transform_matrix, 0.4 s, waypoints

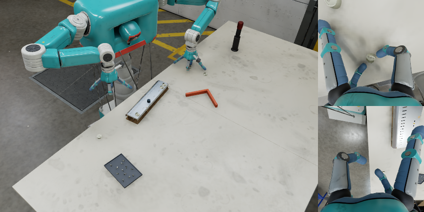R 341 -291 140, 0 0 -100, 80 -59 0, 30, tips 0 -22 111, 95 0 110, 0 22 111, -96 0 108. L 338 266 4, 0 0 -100, 49 -87 0, 34, tips 0 24 111, 95 0 110, 0 -24 111, -96 0 109. Base. Camera 1307 -829 1091, -54 47 -70, 66 75 0
right matrix: 0.595 0.804 0.000 0.341 0.804 -0.595 -0.001 -0.291 -0.001 0.001 -1.000 0.140; gripper: 0.030; thumb: 0.000 -0.022 0.111; index: 0.095 0.000 0.110; middle: 0.000 0.022 0.111; ring: -0.096 0.000 0.108
left matrix: 0.871 0.491 0.000 0.338 0.491 -0.871 0.002 0.266 0.001 -0.002 -1.000 0.004; gripper: 0.034; thumb: 0.000 0.024 0.111; index: 0.095 0.000 0.110; middle: 0.000 -0.024 0.111; ring: -0.096 0.000 0.109
base: 0.000 0.000 0.000

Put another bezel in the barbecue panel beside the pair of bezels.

right matrix: 0.595 0.804 0.000 0.340 0.804 -0.595 -0.001 -0.291 -0.001 0.001 -1.000 0.139; gripper: 0.029; thumb: 0.000 -0.021 0.111; index: 0.096 0.000 0.109
left matrix: 0.871 0.491 0.001 0.338 0.491 -0.871 0.001 0.266 0.002 -0.001 -1.000 -0.006; gripper: 0.025; thumb: 0.000 0.019 0.111; index: 0.096 0.000 0.109; middle: 0.000 -0.020 0.112
base: 0.000 0.000 -0.001
